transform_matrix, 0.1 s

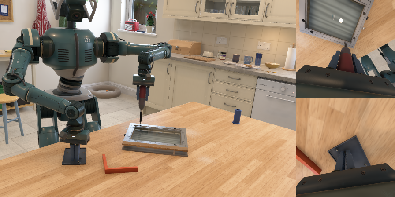R 532 -108 18, 1 0 -100, -57 -82 -1, 6. L 355 288 199, 0 -1 -100, -47 -89 1, 35. Base. Camera 1623 -395 614, -84 47 -28, 47 88 7
right matrix: 0.823 -0.568 0.005 0.532 -0.568 -0.823 0.004 -0.108 0.002 -0.007 -1.000 0.018; gripper: 0.006
left matrix: 0.885 -0.465 -0.001 0.355 -0.465 -0.885 -0.008 0.288 0.003 0.007 -1.000 0.199; gripper: 0.035
base: 0.000 0.000 0.000

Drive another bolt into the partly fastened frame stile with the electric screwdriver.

right matrix: 0.823 -0.568 0.005 0.530 -0.568 -0.823 0.004 -0.111 0.002 -0.006 -1.000 0.016; gripper: 0.020
left matrix: 0.885 -0.465 -0.001 0.354 -0.465 -0.885 -0.007 0.288 0.002 0.007 -1.000 0.200; gripper: 0.001
